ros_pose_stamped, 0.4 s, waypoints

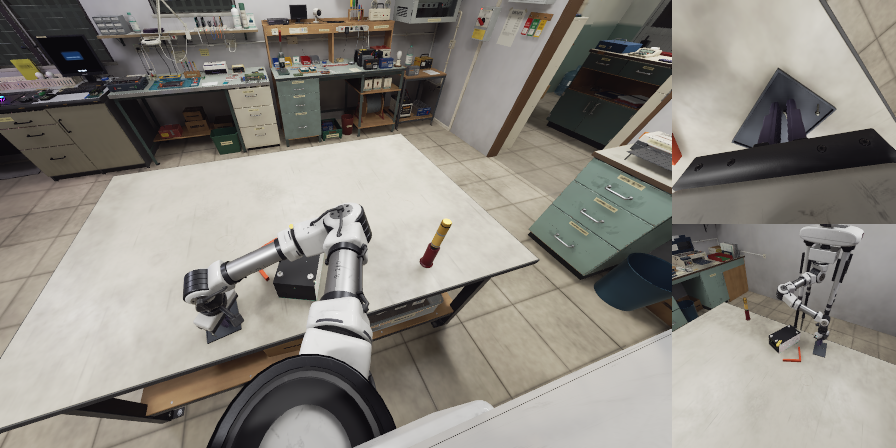R 593 213 16, 5 7 -100, -83 56 0, 10. Base. Head -17 47. Camera 246 -24 715, 66 -20 -73, -29 -96 0
pose: {position: {x: 0.5934, y: 0.2133, z: 0.0158}, orientation: {x: -0.470, y: 0.882, z: 0.020, w: 0.041}}
gripper: {position: 0.0100}
base: {forward: 0.0000, left: 0.0000, turn_left: 0.000}
head: {pan: -0.298, tilt: 0.813}

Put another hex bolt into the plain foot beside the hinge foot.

pose: {position: {x: 0.5936, y: 0.2134, z: 0.0144}, orientation: {x: -0.466, y: 0.884, z: 0.020, w: 0.041}}
gripper: {position: 0.0000}
head: {pan: -0.296, tilt: 0.813}
